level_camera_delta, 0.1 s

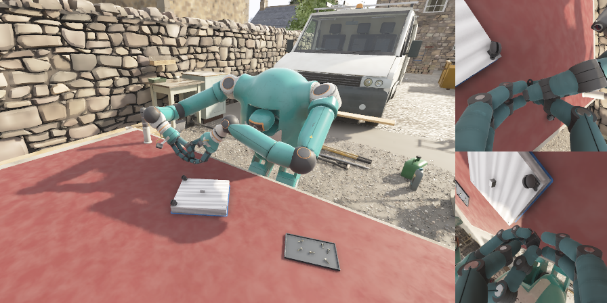R -157 444 891, 67 71 -20, -47 62 63, 28, tips 0 -23 146, 12 22 147, -12 22 146. L -143 449 888, -67 71 19, -54 -65 54, 11, tips 0 14 145, 12 -14 146, -12 -13 146. Base. Camera 1312, 1 43 90, 100 -2 0

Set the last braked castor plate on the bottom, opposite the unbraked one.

R487486504500500500501t500500500i500500500m500500500 L500500500500500500489t500493498i500505499m500505498
